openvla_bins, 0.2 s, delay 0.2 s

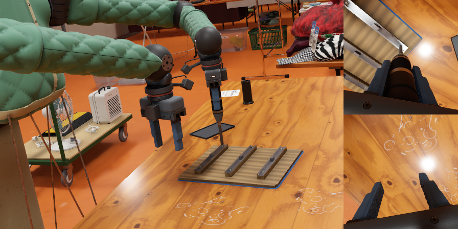R -8 73 1280, 16 95 28, 73 8 -68, 60. L 145 -34 1659, 15 94 29, 4 -30 95, 35. Camera 635, -15 -95 -29

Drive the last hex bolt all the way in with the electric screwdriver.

128 128 128 128 128 128 138 129 130 128 128 128 128 0
